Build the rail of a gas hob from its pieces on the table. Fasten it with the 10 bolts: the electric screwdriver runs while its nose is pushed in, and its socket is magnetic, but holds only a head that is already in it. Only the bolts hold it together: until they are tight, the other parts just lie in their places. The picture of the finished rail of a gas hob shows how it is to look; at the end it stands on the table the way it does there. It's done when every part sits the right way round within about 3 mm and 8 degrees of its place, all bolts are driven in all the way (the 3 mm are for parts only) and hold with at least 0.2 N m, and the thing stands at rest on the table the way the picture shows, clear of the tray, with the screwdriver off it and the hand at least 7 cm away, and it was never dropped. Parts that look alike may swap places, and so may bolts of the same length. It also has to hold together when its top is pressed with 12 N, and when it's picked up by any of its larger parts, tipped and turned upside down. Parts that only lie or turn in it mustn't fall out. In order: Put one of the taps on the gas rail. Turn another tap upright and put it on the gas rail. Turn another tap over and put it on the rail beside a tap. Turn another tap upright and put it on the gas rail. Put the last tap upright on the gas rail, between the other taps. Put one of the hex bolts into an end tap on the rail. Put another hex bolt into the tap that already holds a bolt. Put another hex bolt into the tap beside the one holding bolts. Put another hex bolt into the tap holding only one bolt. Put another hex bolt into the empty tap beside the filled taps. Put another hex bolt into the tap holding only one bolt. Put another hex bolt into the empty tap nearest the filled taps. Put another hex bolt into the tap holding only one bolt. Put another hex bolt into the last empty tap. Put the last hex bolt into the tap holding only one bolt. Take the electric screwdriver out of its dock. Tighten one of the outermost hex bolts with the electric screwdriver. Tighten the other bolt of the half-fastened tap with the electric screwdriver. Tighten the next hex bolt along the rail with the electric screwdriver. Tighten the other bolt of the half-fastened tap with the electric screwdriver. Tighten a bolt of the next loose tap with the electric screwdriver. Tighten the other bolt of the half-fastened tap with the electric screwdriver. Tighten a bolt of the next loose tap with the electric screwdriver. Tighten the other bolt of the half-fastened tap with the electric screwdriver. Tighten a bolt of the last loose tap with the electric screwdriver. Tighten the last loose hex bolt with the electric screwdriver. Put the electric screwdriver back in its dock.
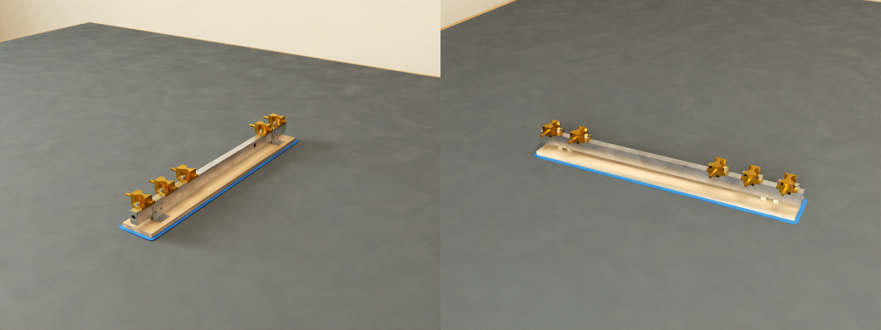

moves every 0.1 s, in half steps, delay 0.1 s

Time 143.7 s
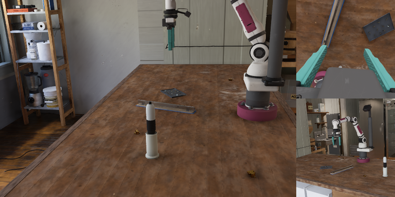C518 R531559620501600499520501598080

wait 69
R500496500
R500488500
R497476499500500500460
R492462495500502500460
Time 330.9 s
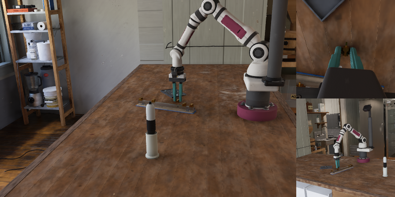C518 R539629626499600499593500464019

R500500500500500500496
hold
R500500500500500500497
hold
R500500500500500500497
R500498500500500500497
R499494498500500500497
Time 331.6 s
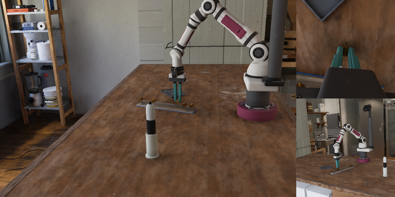C518 R539629626499600499593500464011

R499490498500500500497
R499486498500500500497
R500484500500500500497
R500484500500500500497
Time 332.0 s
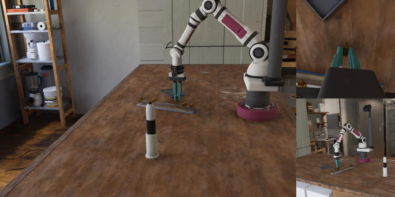C518 R538627626499600499593500464011

R501486502500500500497
R501490502500500500497
R501494502500500500497
R500498500500500500497
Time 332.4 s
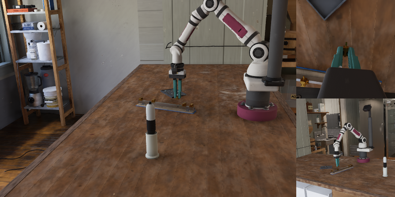C518 R539624626499600499593501464011

R500500500500500500497
R500500500500500500497
R500500500500500500497
R500500500500500500497
R500498500500500500497
R497490499500500500497
R490482499500500500497
R474474500500502500500
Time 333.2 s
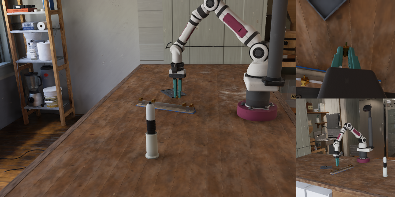C518 R538623626499600499593501464011

R456470502497504499497
R433470500496506500497
R417472496497508502497
R403476486495508503500
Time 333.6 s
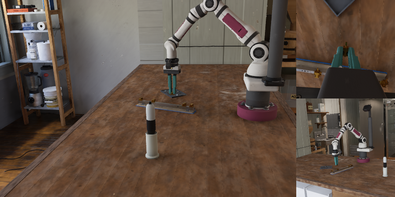C518 R530618626499600497592500461011

R395478477494508506500
R401484471494508506500
R411490469494508506500
R432504472494508506500
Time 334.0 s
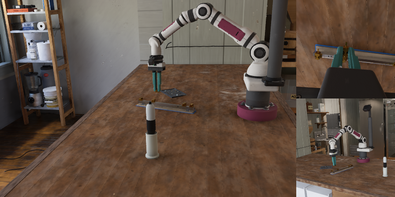C518 R510613622498600494590499456011

R453516478
R473522487497502502500
R487520494498502501497
R496516498
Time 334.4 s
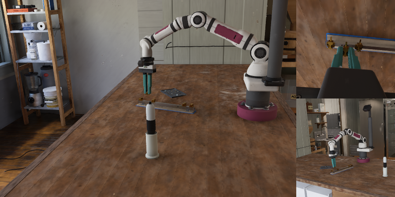C518 R499615617496600491588499453011

R501514497
R502508499
hold
hold
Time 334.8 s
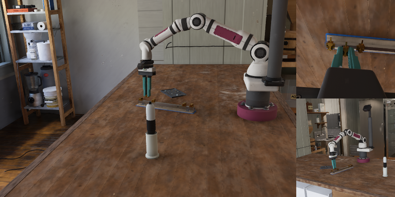C518 R499618617495599491588500452011

R500500500500500500497
R500500500500500500497
R500500500500500500497
R500500500500500500497
R500500500500500500497
R500500500500500500497
R500500500500500500497
R500500500500500500497
R500500500500500500497
R500500500500500500497
R500500500500500500497
R500500500500500500497
R500500500500500500497
R500500500500500500497
R500500500500500500497
R500500500500500500497
R500500500500500500497
R500500500500500500497
R500500500500500500497
R500500500500500500497
R500500500500500500497
R500502500498500501497
R500504500498500501497
R500508500500500500500
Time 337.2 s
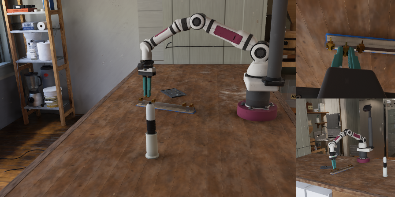C518 R499618617495599491588500452011

R500512500
R500514500
R500512500
R500510500
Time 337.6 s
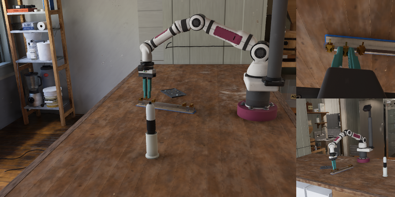C518 R499620617495599491588500452011

R503510501
R501510502
hold
R498504501
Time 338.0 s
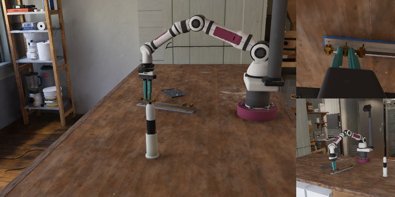C518 R499622617495599491588500452011

R500504500
hold
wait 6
R500504500500492500500
R499502498500478500500
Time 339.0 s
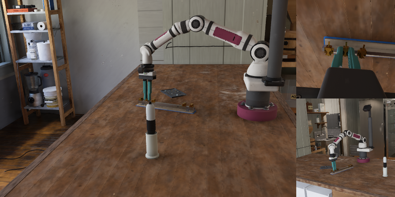C518 R499623617495599491588500453011

R499502498500486500497
R501502497500510500497
R500502496500528500500
R501502494500532500500
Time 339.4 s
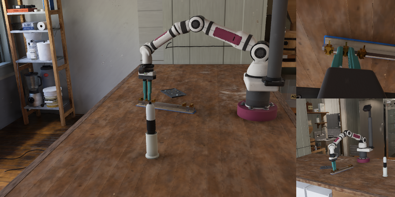C518 R499623617495599491589500454011

R500502496500516500500
R498502497500492500500
R498502497500472500500
R499502498498466501500
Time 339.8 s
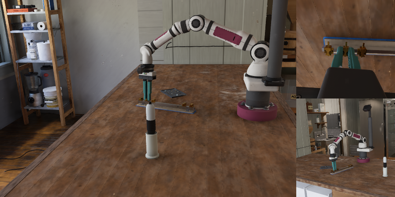C518 R499623617495600492587500450011

R498502497498482501500
R500502496500508500500
R500502496502524499500
R500502496501528497500
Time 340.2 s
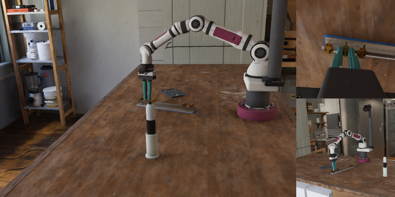C518 R499623617495600492589501455011

R500504496502516496500
R498504497507496496500
R500504496507488496500
R500504496505490497500
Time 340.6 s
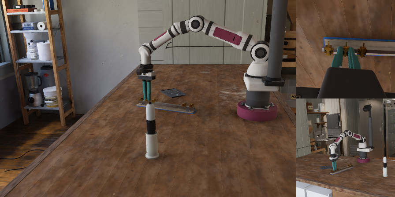C518 R499623617498600497586500449011

R500504496503494498497
hold
hold
hold
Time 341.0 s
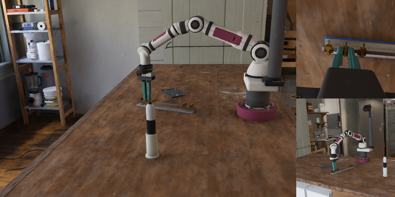C518 R499623616499600499588500452011

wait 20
R501504497
R502504499498500501514
R502502499
hold
hold
hold
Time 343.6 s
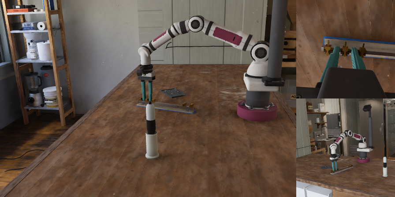C518 R499623616499600499588501452025

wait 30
R500490500
R500480500
R500466504499498498500
R508454512499494498540
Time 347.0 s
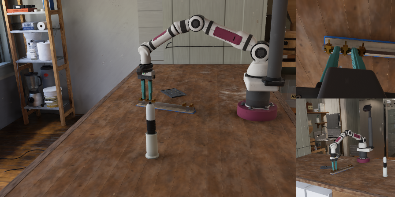C518 R499621616498600499588501452025

R518456536500484500540
R534470564500472500540
R545486583502466499540
R552496590502462499530
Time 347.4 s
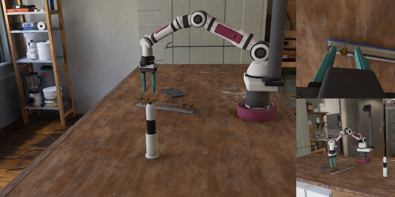C518 R502613623499600498593501463046

R557500589502460499500
R562502586502460499500
R564502582502460499500
R568504580501460497500
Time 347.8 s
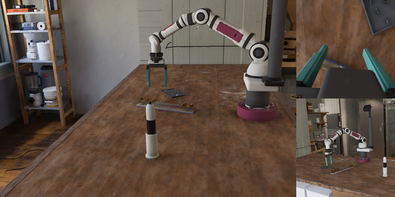C518 R514612642499600498599501490076

R567504571501462497500
R564504564502466499500
R556506550502472499500
R542506537502478499500
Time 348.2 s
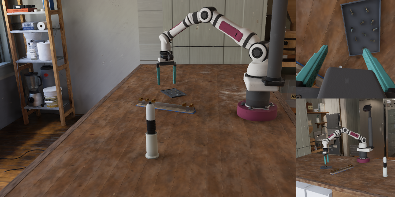C518 R528613656499600498599501517076

R531508526502484499500
R523510518502490499500
R514512510500494500500
R508510505500496500500
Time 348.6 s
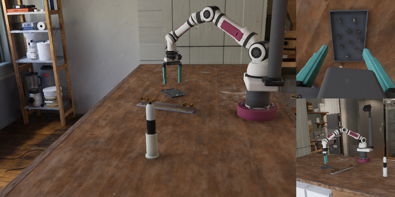C518 R535615663499600499596501529076

R502506503
R501502502
hold
hold
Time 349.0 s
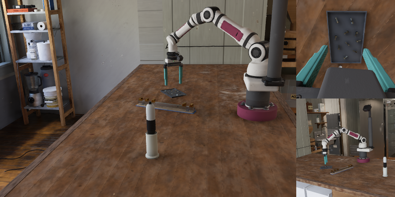C518 R536616663499600499595501531076

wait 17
R500502500
R498508494499498498500
R497514488496496498460
R494524480493492497460
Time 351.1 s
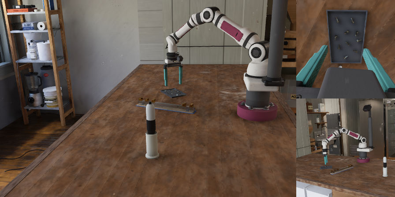C518 R536617662500600498595500532076

R494532475492490498460
R496532474493490497460
R496526479493490497460
R498518485494492499473
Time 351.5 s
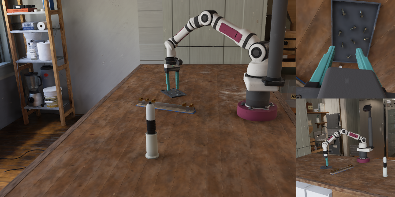C518 R535623658503600493592500538038

R499512491497496499500
R498510494497498499500
R497508495
hold
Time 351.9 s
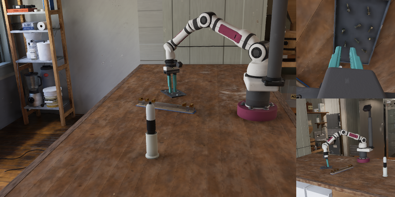C518 R534626656504599491591501541018

hold
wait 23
R500500500500498500494
R500502500
R499506498
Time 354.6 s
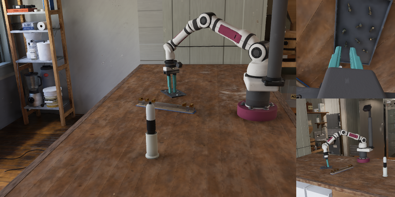C518 R534626656503599491591501542017

R499508498
R500510500
R500508500
R500508500
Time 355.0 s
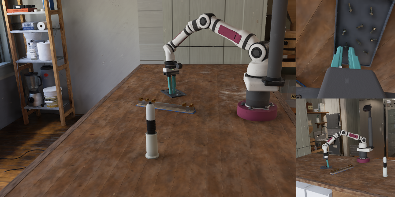C518 R534628656503599491591501542012

R500506500
R500504500
R500504500
hold
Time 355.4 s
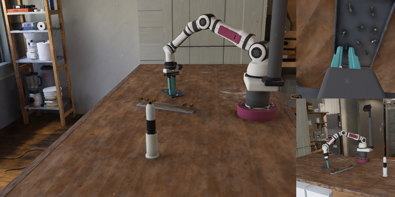C518 R534629656503599491591501542012

R501502502
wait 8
R502500499
hold
hold
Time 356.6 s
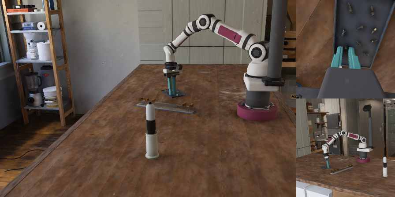C518 R534629655503599491591501542012

hold
R501500502500500500497
hold
R500500500500500500497
hold
